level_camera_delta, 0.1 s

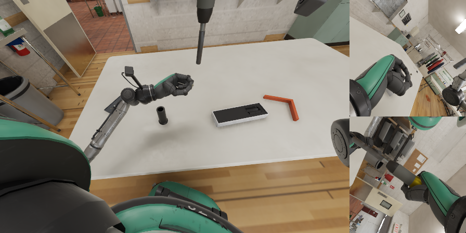R 14 -11 318, -58 11 81, -81 7 -58, 0, tips 36 65 102, 20 35 71, 6 34 71, -9 31 66, -22 30 63. L 49 270 312, 91 1 -41, -41 6 -91, 0, tips 18 -40 107, 19 -52 108, 7 -43 71, -10 -41 62, -21 -40 56. Base. Head 20 46. Camera 499, -4 81 58, 100 5 0

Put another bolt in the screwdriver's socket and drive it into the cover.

R500500500499500500500t498507495i501509486m499511487r499511485l500509481 L504496472489502485501t499499499i500501499m500500500r500500500l500500501
